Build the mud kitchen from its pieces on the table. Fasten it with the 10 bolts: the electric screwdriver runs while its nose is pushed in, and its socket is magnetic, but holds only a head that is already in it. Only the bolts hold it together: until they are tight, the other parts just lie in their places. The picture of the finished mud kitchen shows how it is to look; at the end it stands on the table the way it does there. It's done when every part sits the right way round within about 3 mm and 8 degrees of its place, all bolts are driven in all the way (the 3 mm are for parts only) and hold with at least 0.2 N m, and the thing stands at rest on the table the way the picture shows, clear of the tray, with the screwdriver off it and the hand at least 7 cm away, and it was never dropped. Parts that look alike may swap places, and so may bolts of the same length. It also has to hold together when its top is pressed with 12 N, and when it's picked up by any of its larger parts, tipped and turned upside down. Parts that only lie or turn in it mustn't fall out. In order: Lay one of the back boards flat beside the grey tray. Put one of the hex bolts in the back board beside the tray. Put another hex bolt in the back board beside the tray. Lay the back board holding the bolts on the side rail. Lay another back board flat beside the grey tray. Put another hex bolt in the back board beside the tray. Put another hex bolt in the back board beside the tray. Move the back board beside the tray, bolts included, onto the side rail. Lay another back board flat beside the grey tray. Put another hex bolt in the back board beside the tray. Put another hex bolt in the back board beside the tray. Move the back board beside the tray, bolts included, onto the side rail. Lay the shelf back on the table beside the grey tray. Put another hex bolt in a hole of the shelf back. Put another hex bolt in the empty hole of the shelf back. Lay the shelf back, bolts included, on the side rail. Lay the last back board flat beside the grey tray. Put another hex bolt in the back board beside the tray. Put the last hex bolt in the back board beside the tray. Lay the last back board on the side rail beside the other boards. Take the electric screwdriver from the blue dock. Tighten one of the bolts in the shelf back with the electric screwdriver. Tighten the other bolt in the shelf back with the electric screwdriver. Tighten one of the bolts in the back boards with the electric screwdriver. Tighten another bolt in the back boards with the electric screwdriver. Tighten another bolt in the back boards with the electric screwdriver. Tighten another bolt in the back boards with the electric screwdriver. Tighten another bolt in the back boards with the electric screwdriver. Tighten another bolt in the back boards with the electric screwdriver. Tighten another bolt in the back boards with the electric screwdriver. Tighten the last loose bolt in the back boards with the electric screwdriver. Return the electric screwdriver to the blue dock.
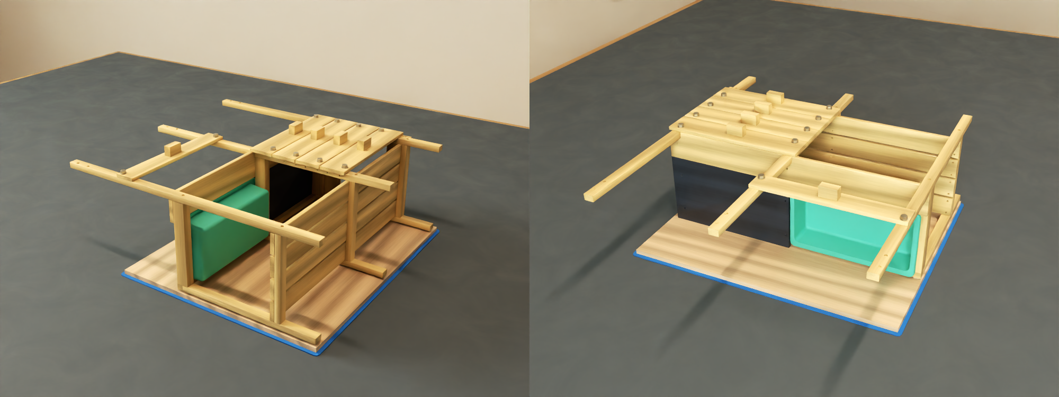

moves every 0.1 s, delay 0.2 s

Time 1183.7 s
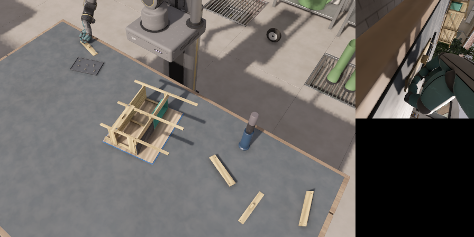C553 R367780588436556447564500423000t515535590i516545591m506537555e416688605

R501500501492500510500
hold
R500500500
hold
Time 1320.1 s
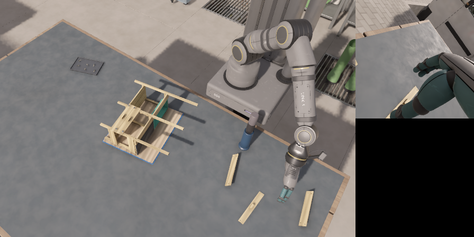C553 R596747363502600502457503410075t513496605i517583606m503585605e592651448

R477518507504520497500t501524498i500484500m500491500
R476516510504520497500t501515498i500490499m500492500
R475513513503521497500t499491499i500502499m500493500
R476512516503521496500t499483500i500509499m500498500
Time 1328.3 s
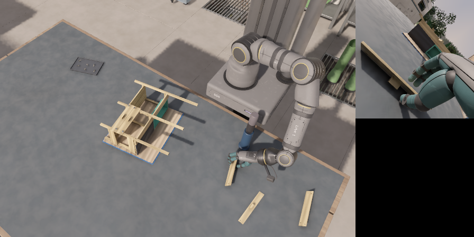C553 R564778403465593511411463528024t512521604i517558605m504558605e610681438

Rt500499501i500500501m500498501
Rt500498501i500501501m500499500
Rt501507498i500495499m500497499
Rt502517494i500489496m500494497
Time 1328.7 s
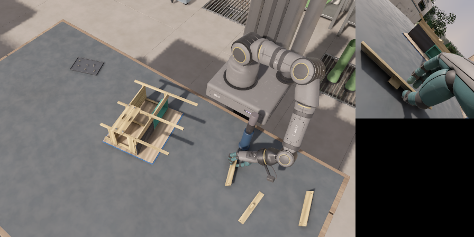C553 R564778403465593511411463528014t513527603i517553604m504555605e610681438

Rt502522491i499486495m500492497
Rt501516493
Rt501508497i500492497m500497500
Rt501506498
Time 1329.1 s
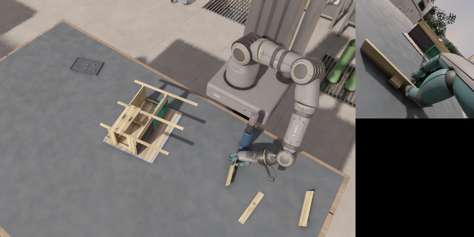C553 R564778403465593511411463528000t514537601i517548603m504549603e610681438

Rt501504499i500495498
Rt500501500i500497499m500499500
Rt500498501i500499500m500501500
Rt500497501i500501500
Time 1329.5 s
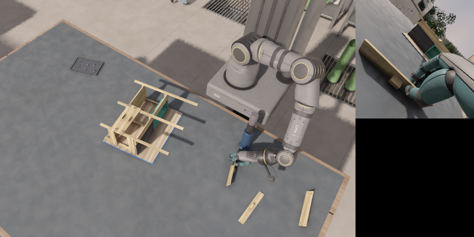C553 R564778403465593511411463528000t514536601i518548604m503549604e610681438

Ri499500500
Rt500502499i500498499
Rt500505499i500497500m500499500
hold
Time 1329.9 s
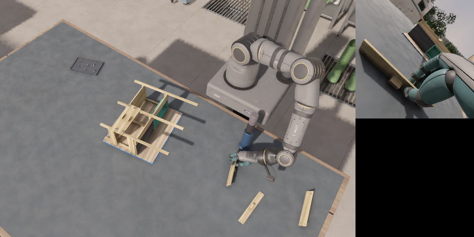C553 R564778403465593511411463528004t514533603i517548604m503550604e610681438

hold
Rt500504499i500495499m500498500
hold
hold
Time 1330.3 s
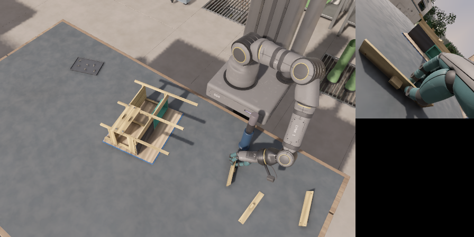C553 R564778403465593511411463528001t513535603i518548604m503549604e610681438

Rt500505498i499495498m500498499
R497500501498500494500t501506498m500498500
R495499502495500487500
R494499502493500482500
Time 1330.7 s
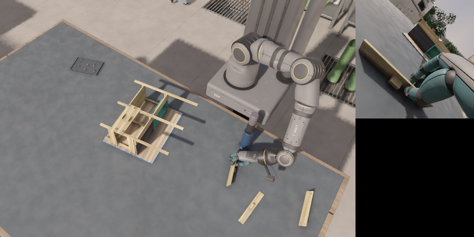C553 R564778403465593511411463528000t513535603i517547604m503548604e610681438

R493499502493500481500
R494500502494500480500
R493500502494500480500m500498499
R494501502494500480500
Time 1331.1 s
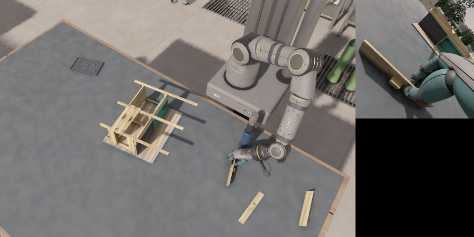C553 R562777403486599504406485530000t513535603i517547604m503548605e605672439

R494501502493500480500
R494501502493500480500
R495501502493500480500
R495501502494500480500
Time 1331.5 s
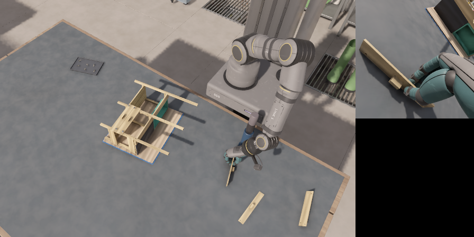C553 R561777404511599496405512530000t513534603i517547604m503547604e595663439

R495502502494500480500
R494502502493500480500
R494502503493500480500t500507498
R494502502493500480500
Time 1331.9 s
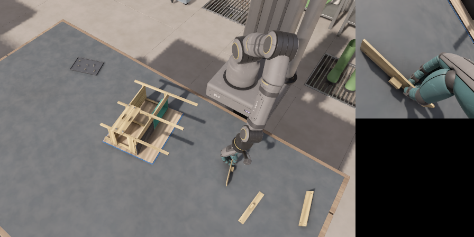C553 R560778404535593489411537528000t514534603i517546604m503547604e581656439

R495503502494500480500
R495503501493500480500
R495503501493500481500
R496502501495500486500
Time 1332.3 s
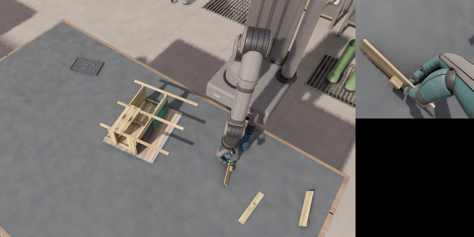C553 R559778404557580482424560524000t513534603i517546604m503547604e562654441

R498501500
Ri500495499
hold
Rt500508497
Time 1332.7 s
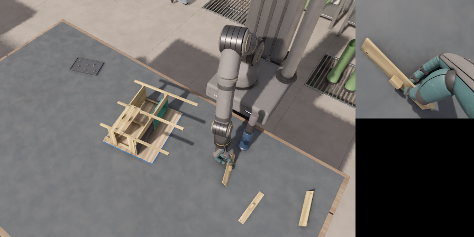C553 R558778405568570478433572521000t513534603i517546604m503547604e547656444

Rt500507497m500499500
Rt500503499i500498499
Rt500499500i500501500m500501500
R497501501t500499500
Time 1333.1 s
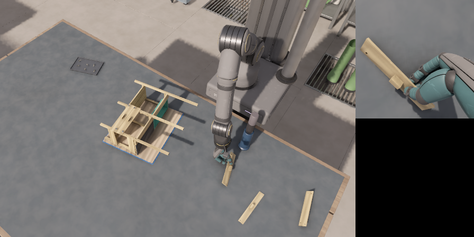C553 R558778404569569478434572520000t513534603i517546605m503547604e546656444

R493501502t500501500
R490501503t500501500m500502500
R489501503t500499500i500501500m500503501
R489501503t500497500i500503500m500506501
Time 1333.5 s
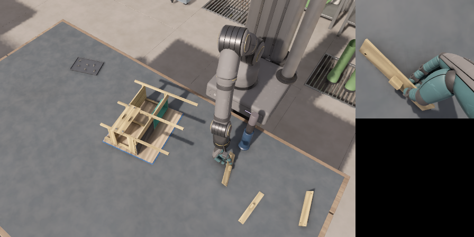C553 R557778405569569478434572521002t513532604i517547605m503546604e546656445

R489500503t500500499i500501500m500505501
R492496503502500505500t500495499i500504500m500511501
R495490503504500511500t500497500i500502500m500510502
R499487502505500516500t500493500i500506500m500515502
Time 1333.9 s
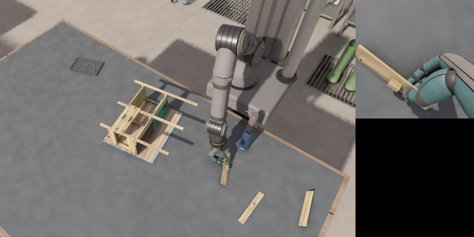C553 R553778406569569478434572521005t513530604i517549605m503547603e544656445

R501486501506500517500t500496501m500507502
R501486500506500517500t500493501i501506501m500503501e544490497
R501485500506500517500t500496501m500498500
R500484499506500517500t500494500i500505500m500500499
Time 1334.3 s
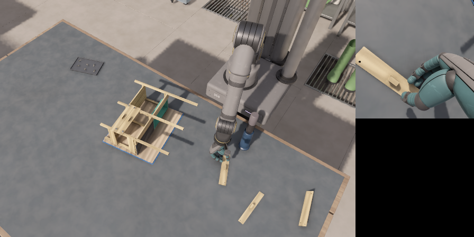C553 R552774406554582483422557524021t513524604i517555605m503560605e557652444

R501485499505500517500t500496500m500501500
R500489498504500513500
Ri500501500
hold
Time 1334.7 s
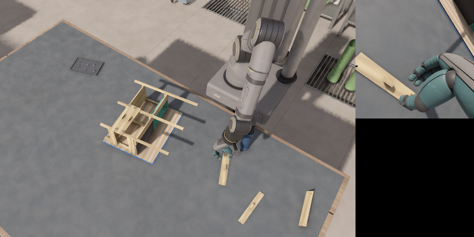C553 R552769406536593488412538527029t513519604i517560605m503560605e571649445

hold
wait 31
R500497500
R500490500
R501479500
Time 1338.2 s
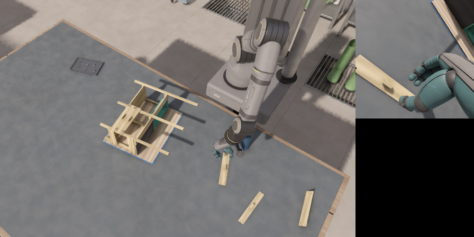C553 R552769406533594490410534528030t513518604i517560605m503560605e574649445

R501464500
R502452500
R501444500
R501441500
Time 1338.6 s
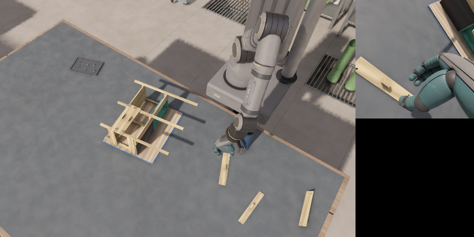C553 R553762406533594489410534528030t513518604i517560605m503561605e574646450

R500441499
R499441499
R499441500
R499444500
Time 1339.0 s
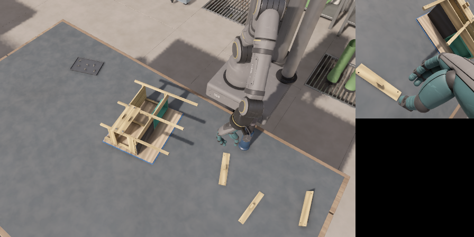C553 R553743406533594489410534528030t513518604i517560605m503561605e572638465

R500454500
R499467499
R499482500
R499493500
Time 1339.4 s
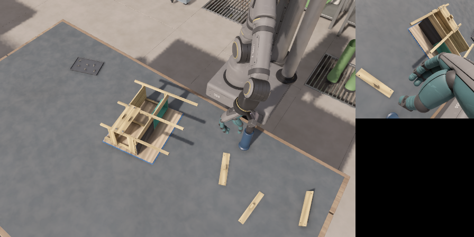C553 R553721406533594489410534528030t513518604i517560605m503561605e570635477

hold
hold
hold
B499501500
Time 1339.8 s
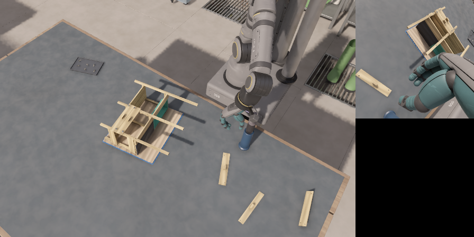C553 R553716406533594490410534528030t513518604i517560605m503561605e570635478

B494508500
B486519500
B477531500
B471539500
R502499500 B469542500
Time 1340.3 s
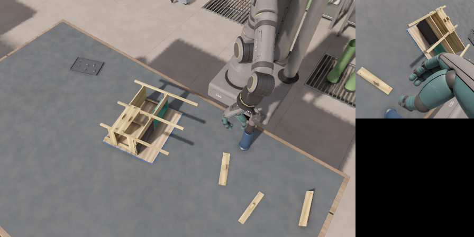C553 R557716406533594490410535528030t513518604i517560605m503561605e574635478

B473537500
B480527500
B490513500
hold
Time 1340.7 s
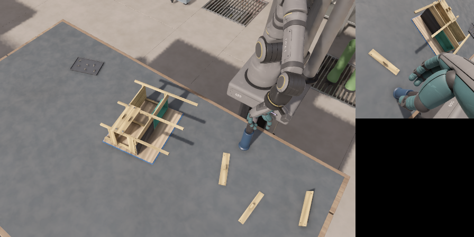C553 R579716407532594490410534528030t513518604i517560605m503561605e594635479

hold
hold
hold
hold
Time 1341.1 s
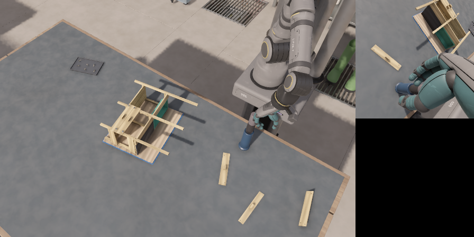C553 R582716407533594489410535528030t513518604i517560605m503561605e598635479

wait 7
Rt500498501i500504501m500498498
Rt500489502i499513502m500486490
Rt500480501i497522501m501480476
Rt500476498i496523498m502480464
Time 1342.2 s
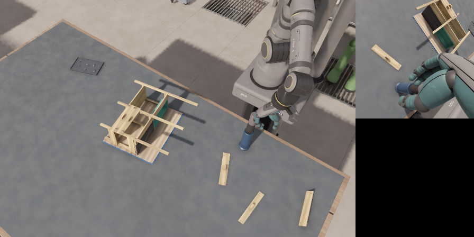C553 R582716407533594490410534528031t513517605i517561605m503560605e598635479

Rt500482497i496515497m502489469
Rm501497482
Ri499503499
Rm500500497
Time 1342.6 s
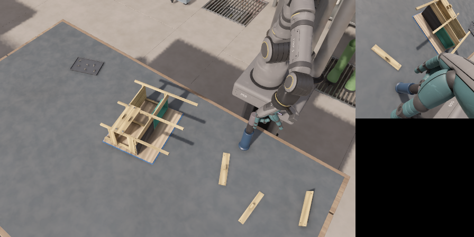C553 R582716407533594490410534528055t513494605i514586605m505537570e598635479

hold
Rt500499500
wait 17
Rt500504501i500498501
R497502498501502499500t500508501i500493502
R494505496502505499500t500511497i500489497
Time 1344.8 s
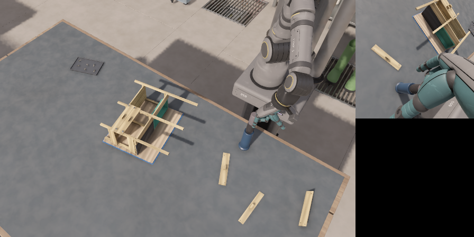C553 R582716407533594490410534528061t513489603i513589604m505537562e598635479

R490510492504510498500t500511494i500488493
R487514489505514498500i500488486
R486517488506517498500t501503495i500490489
R487518488506518498500t497497492i501490494
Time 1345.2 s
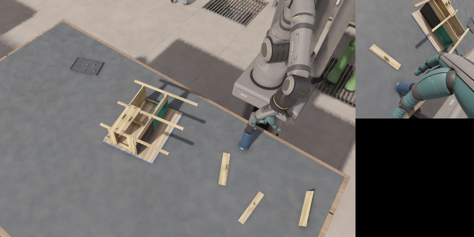C553 R581718406533594490412535534043t512501602i513576602m505537562e599636475

R488518488506518499500i501490498
R489518488505518500500t499499488i502489500
R490518490505518500500t500507492i501495500
R491517491505518501500t500510495i500496500
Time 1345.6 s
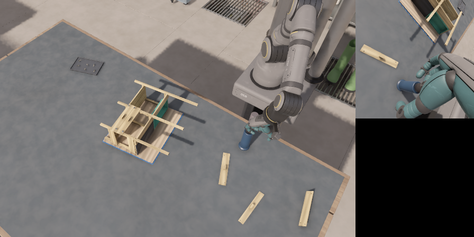C553 R577724401533594490423533555030t514507598i513563592m505537562e600640462

R492517492505518501500t501510497i500498500
R493516493505518502500t500505499i500499500
R493516494505518502500
R494516495505518502500t500502500i500501500
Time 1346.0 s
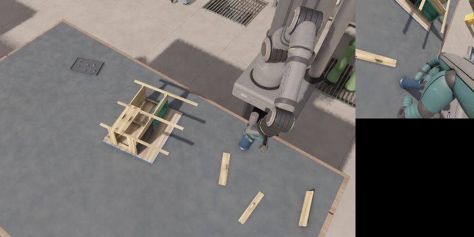C553 R574731397530595489438528573019t514515591i514557592m505536562e599645451

R495516495505518502500t501504500
R495516495505518503500t500501499i500499499
R494516495505518503500t500502500i500501500
R494516495505518503500t500501500
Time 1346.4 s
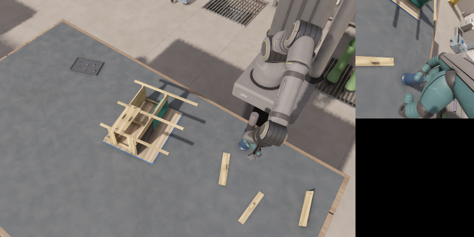C553 R571737394525596489456521587015t514519591i514557592m505536562e598652443

R495516495504518504500t500500501
R496517496505519504500t500499500i500502500
R496518497505519504500
R495519497505520504500t500499500
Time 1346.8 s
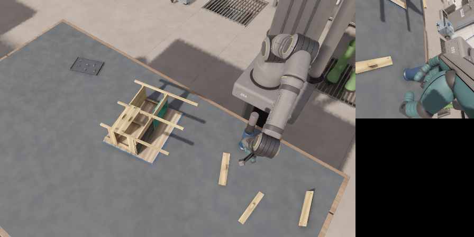C553 R570742392519598491474514596014t514521590i514558592m505536562e597659436

R495519498505520505500t500499500
R496519498505520505500
R498518498505519505500
R500517497505518506500
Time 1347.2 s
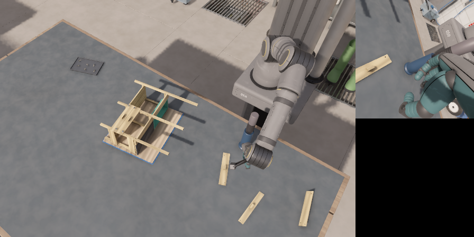C553 R568750391510599494501506600016t514520591i514559592m505536562e595667431

R501513498504515505500
R501509499503512504500
R501504500501507502500
hold
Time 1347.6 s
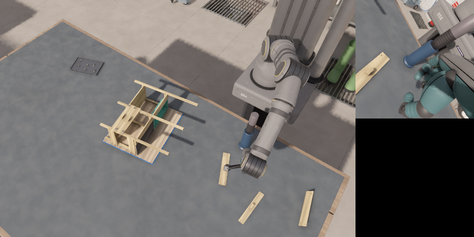C553 R567757390502600499524501597016t514519591i514559592m505536562e593675427

R500500500
hold
hold
hold
hold
